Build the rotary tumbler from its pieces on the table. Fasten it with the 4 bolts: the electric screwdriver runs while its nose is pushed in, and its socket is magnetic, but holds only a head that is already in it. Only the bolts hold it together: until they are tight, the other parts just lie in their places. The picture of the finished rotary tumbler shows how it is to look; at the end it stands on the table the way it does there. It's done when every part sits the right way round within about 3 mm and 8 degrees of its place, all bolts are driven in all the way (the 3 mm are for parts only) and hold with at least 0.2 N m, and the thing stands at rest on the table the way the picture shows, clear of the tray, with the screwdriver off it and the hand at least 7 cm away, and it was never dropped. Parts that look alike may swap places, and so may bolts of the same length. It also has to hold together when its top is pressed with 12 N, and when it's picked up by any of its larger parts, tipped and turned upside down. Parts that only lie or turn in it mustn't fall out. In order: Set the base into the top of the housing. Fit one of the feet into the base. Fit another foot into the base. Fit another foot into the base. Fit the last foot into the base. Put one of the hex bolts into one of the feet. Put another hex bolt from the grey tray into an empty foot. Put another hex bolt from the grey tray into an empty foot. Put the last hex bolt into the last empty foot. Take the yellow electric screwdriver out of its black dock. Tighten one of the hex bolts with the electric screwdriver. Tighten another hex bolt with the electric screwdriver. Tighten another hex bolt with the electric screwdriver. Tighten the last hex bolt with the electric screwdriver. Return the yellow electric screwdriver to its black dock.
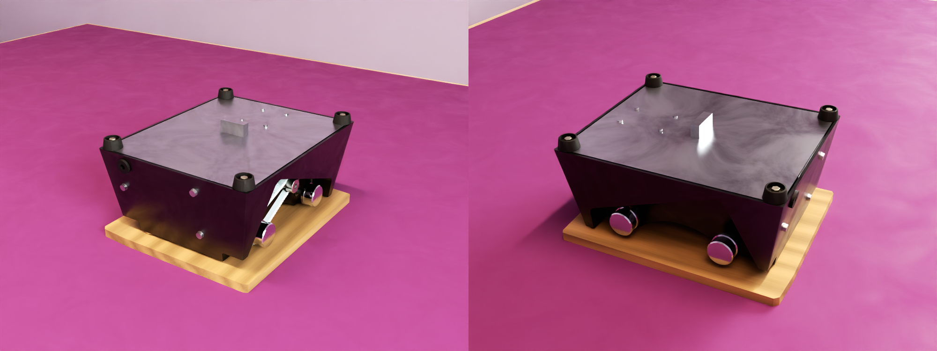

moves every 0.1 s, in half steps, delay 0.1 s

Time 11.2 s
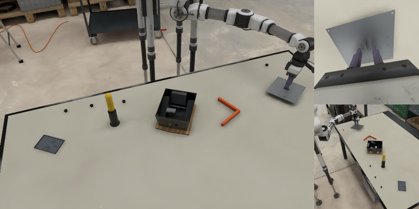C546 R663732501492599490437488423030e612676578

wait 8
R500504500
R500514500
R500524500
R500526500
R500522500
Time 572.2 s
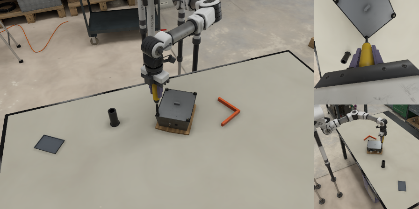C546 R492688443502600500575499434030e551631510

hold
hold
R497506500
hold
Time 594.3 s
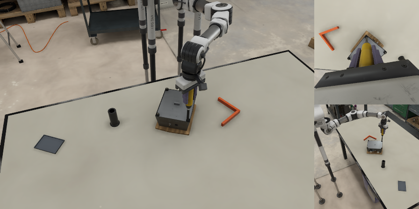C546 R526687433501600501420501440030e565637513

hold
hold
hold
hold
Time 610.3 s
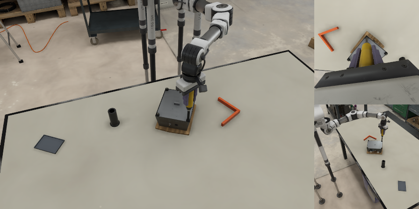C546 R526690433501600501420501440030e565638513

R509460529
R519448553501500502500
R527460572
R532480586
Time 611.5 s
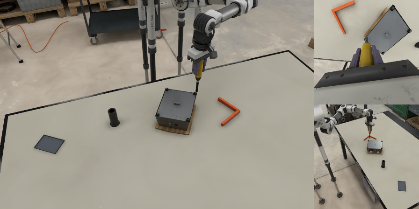C546 R539683472499600500421500439030e598631540

R498512501
hold
R500498500
hold
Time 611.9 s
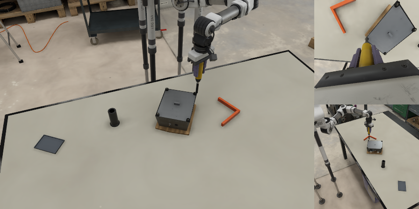C546 R540686473499600500421500439030e599633541

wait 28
R498500507
R495502515
R493502516
R495502510
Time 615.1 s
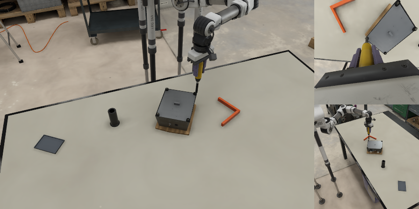C546 R539686474499600500421500439030e600633541

R498500504
hold
hold
hold
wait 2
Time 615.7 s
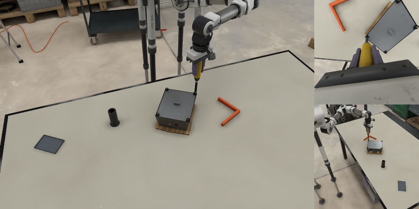C546 R539687476499600500421500439030e600633542

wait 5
R500500500
hold
R500502500
hold
hold
R500500500
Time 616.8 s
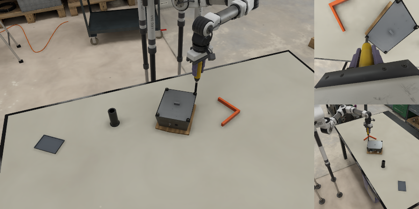C546 R539687476499600500421500439030e600633542

hold
R500500500
R500500500
hold
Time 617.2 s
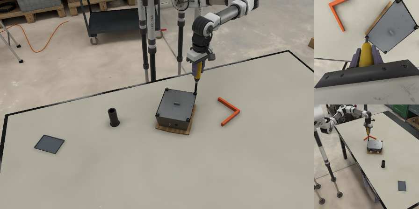C546 R539687476499600500421500439030e600633542

hold
R500502500
hold
R500500500
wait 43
R501500502
R504500502498500504500
R505500503497500505500
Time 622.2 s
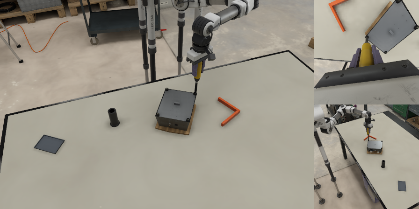C546 R539687476499600500421499439030e600633542

R508500503497500508500
R508500503495500507500
R508500503497500508500
R507500502497500505500
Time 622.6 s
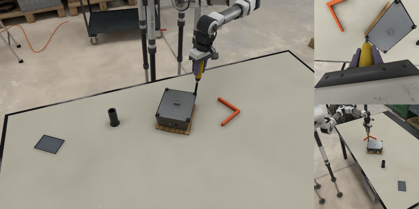C546 R540687476494600497421493439030e603635545

R507500502498500507500
R507500502497500505500
hold
R501498502498500501500
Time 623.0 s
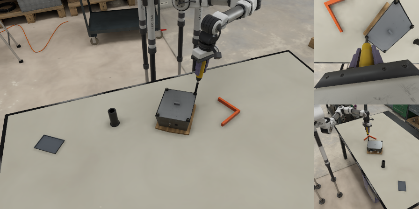C546 R542688477489599495421489439030e606637548

hold
hold
R500500500
hold
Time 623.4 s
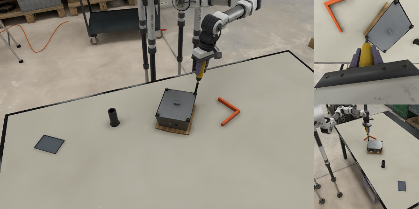C546 R542688477489599495421488439030e606637549

hold
hold
hold
hold
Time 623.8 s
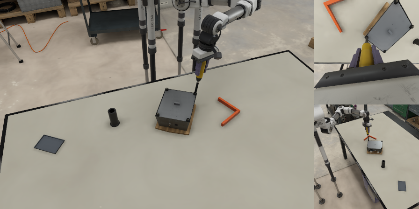C546 R542688477489599495421488439030e606638549

hold
hold
hold
hold
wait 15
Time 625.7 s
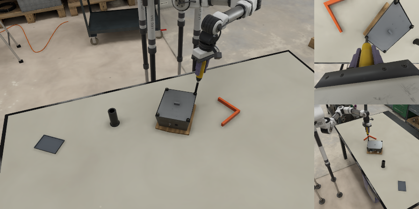C546 R542688477489599495421488439030e606638549

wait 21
R499498498500500497500
R495498497503500495500
R492498497503500492500
R490498498503500492500
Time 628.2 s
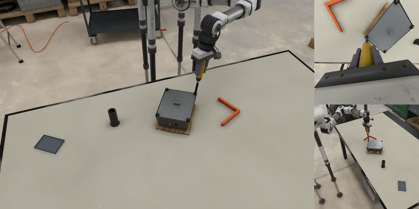C546 R542688477490599495421489439030e605637548

R490498498503500492500
R492498497503500492500
R490498495503500492500
R492498497503500492500
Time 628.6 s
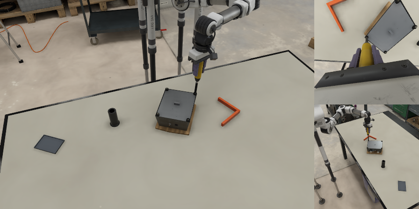C546 R539688476496600499421496439030e602634544

R493498498
R497498500500500497500
R500500500
hold
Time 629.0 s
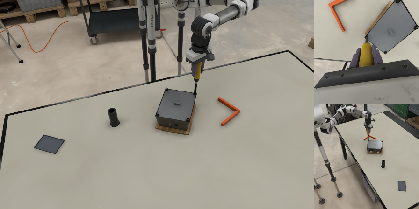C546 R538688475500600500421500439030e600633541

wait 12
R500498500
R498498501
hold
hold
hold
hold
